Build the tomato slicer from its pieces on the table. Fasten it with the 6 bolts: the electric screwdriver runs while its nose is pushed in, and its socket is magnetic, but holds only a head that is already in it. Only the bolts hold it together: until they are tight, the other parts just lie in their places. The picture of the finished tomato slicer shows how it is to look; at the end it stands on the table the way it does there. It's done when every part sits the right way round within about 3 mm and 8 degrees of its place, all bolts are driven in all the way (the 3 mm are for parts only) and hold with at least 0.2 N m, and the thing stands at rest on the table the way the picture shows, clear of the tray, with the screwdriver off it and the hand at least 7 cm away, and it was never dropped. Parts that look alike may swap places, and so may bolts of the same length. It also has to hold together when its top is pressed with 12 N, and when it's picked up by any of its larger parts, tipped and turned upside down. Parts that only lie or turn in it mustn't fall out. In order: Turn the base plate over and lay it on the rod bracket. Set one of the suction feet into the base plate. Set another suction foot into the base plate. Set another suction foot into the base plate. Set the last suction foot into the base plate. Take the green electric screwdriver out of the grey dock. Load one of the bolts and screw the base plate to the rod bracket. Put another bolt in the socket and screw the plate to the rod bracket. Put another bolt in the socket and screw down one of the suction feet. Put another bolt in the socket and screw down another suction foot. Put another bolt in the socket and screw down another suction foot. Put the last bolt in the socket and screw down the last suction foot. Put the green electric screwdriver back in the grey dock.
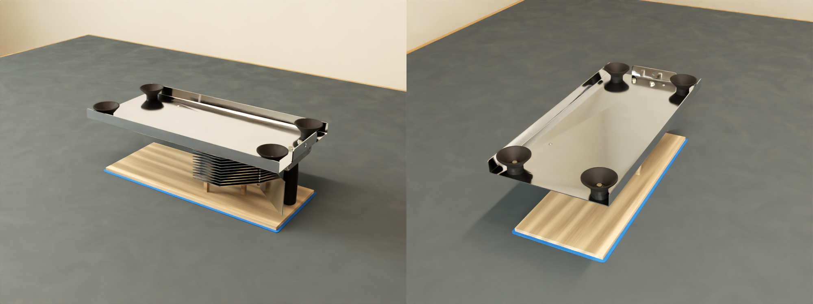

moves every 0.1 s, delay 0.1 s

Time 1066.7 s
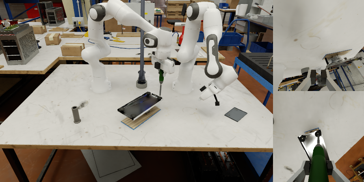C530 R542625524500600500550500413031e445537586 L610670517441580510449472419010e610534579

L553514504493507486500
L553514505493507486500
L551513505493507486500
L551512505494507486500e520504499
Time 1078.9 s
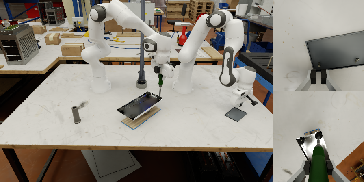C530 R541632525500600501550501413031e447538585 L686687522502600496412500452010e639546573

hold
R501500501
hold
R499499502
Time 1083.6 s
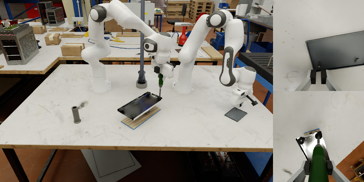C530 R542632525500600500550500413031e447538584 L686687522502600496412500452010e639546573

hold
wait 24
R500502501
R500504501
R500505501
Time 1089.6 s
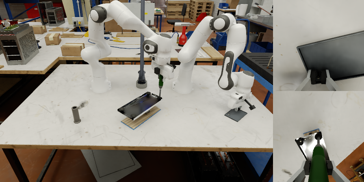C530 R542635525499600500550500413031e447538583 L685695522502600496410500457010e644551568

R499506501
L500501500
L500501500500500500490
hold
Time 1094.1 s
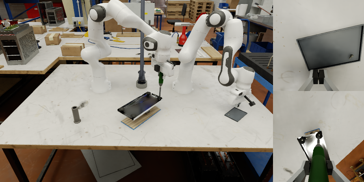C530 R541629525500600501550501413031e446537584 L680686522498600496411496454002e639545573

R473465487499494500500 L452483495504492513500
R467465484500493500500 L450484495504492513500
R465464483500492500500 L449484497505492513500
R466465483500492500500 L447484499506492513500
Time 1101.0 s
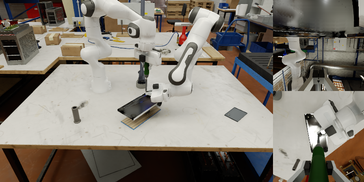C530 R516609514501600501567500426031e432532596 L516653514404522519481500402002e609544556

R500500499500510500500
R501500500500511500500
R502500501500511500500
R501501501500512500500
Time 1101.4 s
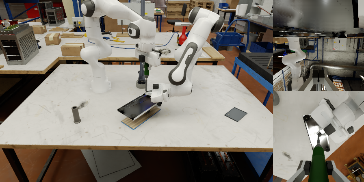C530 R516609514500600501557500418031e432532596 L516653514404522519481500402002e609544556

R499501501500512500500
R498501501500511500500
R498500501500511500500
R498500499501511500500
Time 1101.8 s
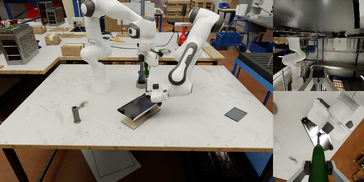C530 R516609514501600500542500409031e432532596 L516653514404522519481500402002e609544556

R499500498501511500500
R501500498500512500500
R502500500500512500500
R502501500500511500500
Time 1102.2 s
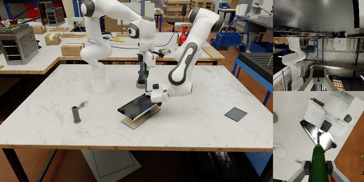C530 R516609513501600501525501403031e432532596 L516653514404522519481500402002e609544556

R501501501500511500500
R500501501500511500500
R499501501500511500500
R498501500500511500500
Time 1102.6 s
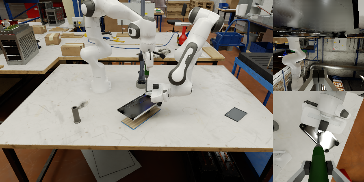C530 R517609514501600500508500400031e432532596 L516653514404522519481500402001e609544556

R499501500500511500500
R499500499500512500500
R500500499500513501500
R500501500500519500500
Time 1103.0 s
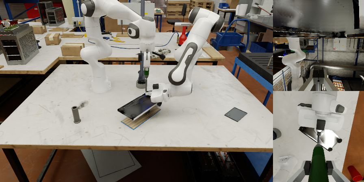C530 R516609514501600500491500400031e432532596 L516653514404522519481500402001e609544556

R501501501500524500500
R500500500500527500500
R500500500501527500500
R500501500501527499500
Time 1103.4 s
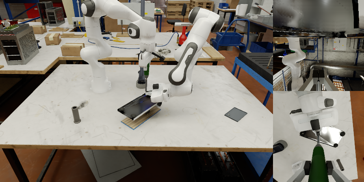C530 R516609514500600500458500409031e432532596 L516653514404522519481500402002e609544556

R501501500500527500500
R501500500500527500500
R500500500500527500500
R499500500500527499500
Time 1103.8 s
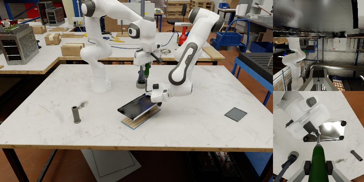C530 R516609514500600499428500430031e432532596 L516653514404522519481500402002e609544556

R499500500500528499500
R500500500501528500500
R500500500501524500500
R500500500500514500500
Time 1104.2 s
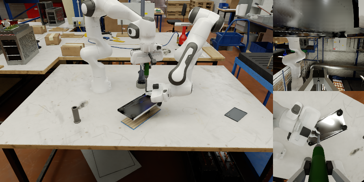C530 R516609513500600499404500471031e432532597 L516653514404522519481500402001e609544556

R500500500
hold
hold
hold
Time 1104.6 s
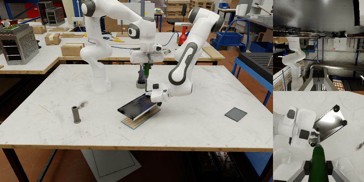C530 R516610513500600499401500483031e433532597 L516653514404522519481500402002e609544556

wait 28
L500500500500500500515
L500500500500500500508
hold
hold
hold
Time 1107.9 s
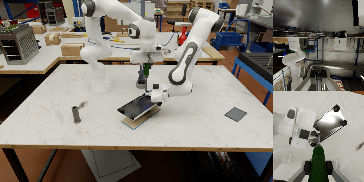C530 R516610513500600499401500483031e432532597 L516653514404522519481500402010e609544556

hold
R500497500 L503499500
R500491501 L508498499
R494490498 L517496497
R485497492 L528494495499500500500
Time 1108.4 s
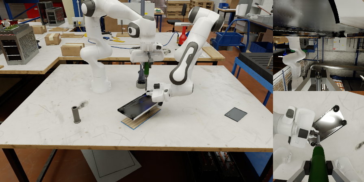C530 R516607514500600499401500483031e432532597 L518652513404522519481499402010e609544557

R474506485 L536495493494501499500
R466512481 L539499494487504498500
R460515478 L538503496479506497500
R457517477 L537507498472508497500
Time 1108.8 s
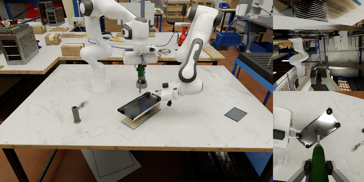C530 R504611507500600500402500483031e430532598 L533651511405526518478487403010e609540564

R457516477 L535509499469510496500
R457516477 L534511500469512496500
R460516478 L534510499469513495500
R466515481 L535511500470513495500
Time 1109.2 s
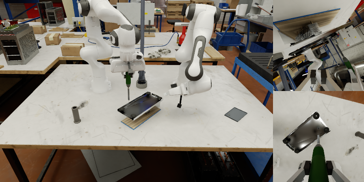C530 R486618497500600500402500483031e428532597 L548655510410539517463448423010e608537569

R477513487 L535511500471515495500
R488512494 L535512500471516495500
R496510499 L535511499471517495500
R500505500 L535510500472517494500
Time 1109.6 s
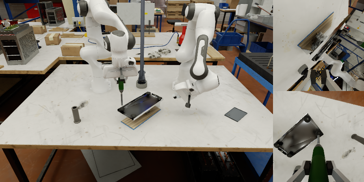C530 R477624493500600500401500483031e428532595 L563660510417553516445425463010e607536573

L535510500473518494500
L534510500474519494500
L534511499475520494500
L535511498476521494500
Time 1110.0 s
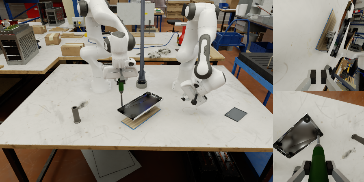C530 R477625493500600499401500483031e428532594 L579664510425565514436424512010e607535575

L535511498477522494500
L535510499477523493500
L535510499478524493500
L535511499479525493500
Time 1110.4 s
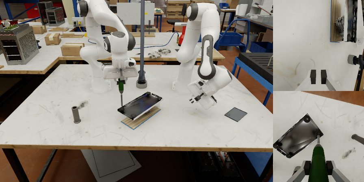C530 R477625493500600499401500483031e428532594 L594668510436576512442442558010e610536575

L535511499480525493500
L535511499480526493500
L535510499481526493500
L534509500483527493500e512502500
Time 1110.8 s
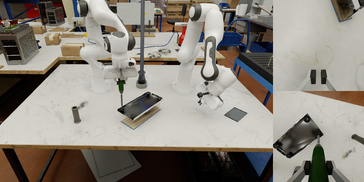C530 R477625493500600499401500483031e428532594 L609673509448585510467470590010e613536574

L534509500484527492500
L534510500485528492500
L534510500486529492500
L535510499487529492500
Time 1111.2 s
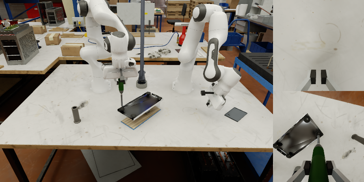C530 R477625493500600499401500483031e428532594 L624677509461592508507494600010e618537574

L536510498487529491500
L536510499488529491500
L536510500490530491500
L536510500492530491500
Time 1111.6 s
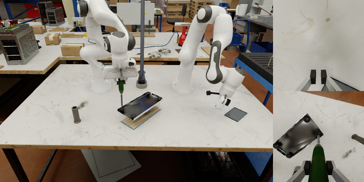C530 R477625493500600499401500483031e428532594 L639681509476597505550508586010e625539573

L536510500493531491500
L536510500493531490500
L533509500494529491500
L528508499496526492500
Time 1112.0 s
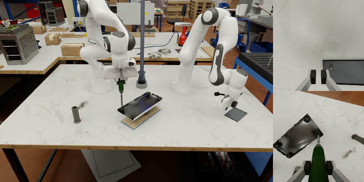C530 R477625493500600499401500483031e428532594 L655685509491600502584507553010e632542571

L523505499497521493500
L516504499498514495500
L510502500499507497500
hold
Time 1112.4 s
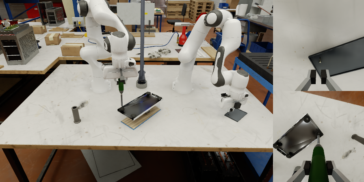C530 R477625493500600499401500483031e428532594 L663687508499600500596501529010e636545570

L501500500500500499500
hold
hold
hold
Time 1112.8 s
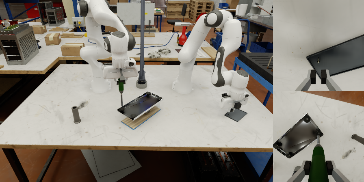C530 R477625493500600499401500483031e428532594 L664687508500600500596500527010e637545570

hold
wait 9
R500500500
R500503501
R500505501
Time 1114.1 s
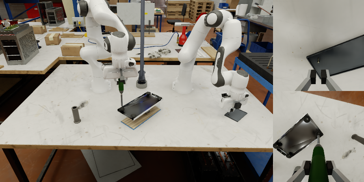C530 R477625493500600499401500483031e428532594 L664687508500600500596500527010e637545570

R500505500
R499504499
R499505498
R499505498
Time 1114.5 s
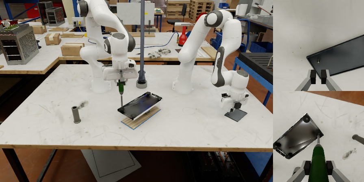C530 R477627493500600499401500483031e428532593 L664687508500600500596500527010e636545570

R499505499
R499504500
R500504500
R500503500
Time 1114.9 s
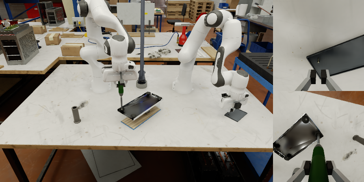C530 R477630492500600499401500483031e428533592 L664687508500600500596500527010e636545570

hold
R500501500
R500501500
R500501500
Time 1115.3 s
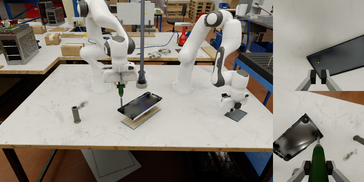C530 R477631492500600499401500483031e429533591 L664687508500600500596500527010e637545570

R500501501
hold
R500500500
hold
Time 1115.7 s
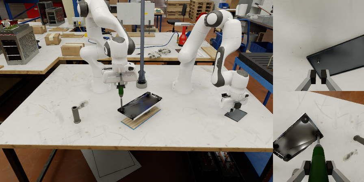C530 R477632492500600499401500483031e429533591 L664687508500600500596500527010e637545570

R500500500
R500500501
R500501501
hold
R500500500
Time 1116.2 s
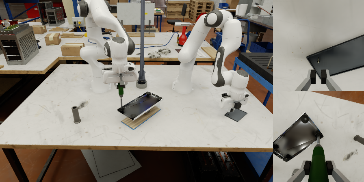C530 R477632492500600499401500483031e429533591 L664687508500600500596500527010e637545570

R500500500
R500501500
R500501500
R500501500
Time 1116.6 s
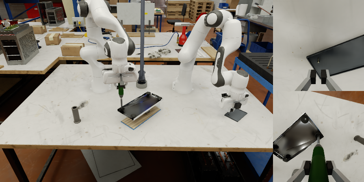C530 R477632492500600499401500483031e429533591 L664687508500600500596500527010e637545570

hold
R500502500
hold
R500499500
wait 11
R500500501
hold
